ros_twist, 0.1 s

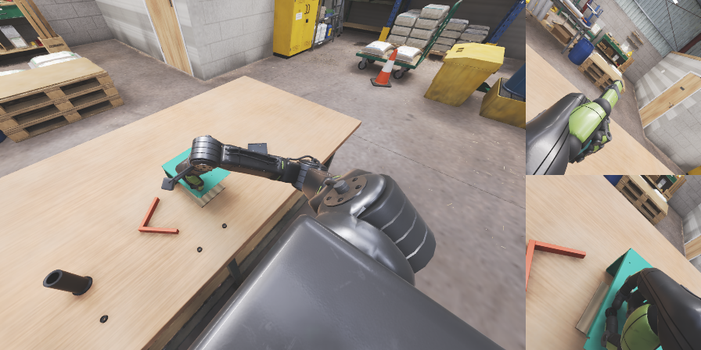R 483 -183 879, 0 0 -100, 100 9 0, 3, tips 18 34 106, 19 60 107, 6 45 63, -10 43 56, -22 42 51. L 568 241 1122, 46 -88 -12, -88 -47 2, 0, tips 65 -96 80, 22 -36 65, 5 -34 70, -11 -34 72, -28 -40 76. Base. Head -49 49. Camera 74 -57 1364, 43 -49 -76, -75 -66 0

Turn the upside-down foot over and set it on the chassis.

right_twist: {linear: {x: 0.000, y: 0.000, z: 0.000}, angular: {x: 0.00, y: 0.00, z: 0.00}}
right_gripper: {position: 0.001}
right_thumb: {thumb_x: 0.000, thumb_y: 0.000, thumb_z: 0.000}
right_index: {index_x: 0.000, index_y: 0.000, index_z: 0.000}
right_middle: {middle_x: 0.000, middle_y: 0.000, middle_z: 0.000}
right_ring: {ring_x: 0.000, ring_y: 0.000, ring_z: 0.000}
right_little: {little_x: 0.000, little_y: 0.000, little_z: 0.000}
left_twist: {linear: {x: 0.000, y: 0.000, z: 0.000}, angular: {x: 0.00, y: 0.00, z: 0.00}}
left_gripper: {position: 0.000}
left_thumb: {thumb_x: 0.000, thumb_y: 0.000, thumb_z: 0.000}
left_index: {index_x: 0.000, index_y: 0.000, index_z: 0.000}
left_middle: {middle_x: 0.000, middle_y: 0.000, middle_z: 0.000}
left_ring: {ring_x: 0.000, ring_y: 0.000, ring_z: 0.000}
left_little: {little_x: 0.000, little_y: 0.000, little_z: 0.000}
cmd_vel: {linear: {x: 0.000, y: 0.000}, angular: {z: 0.00}}
head: {pan: 0.00, tilt: 0.00}
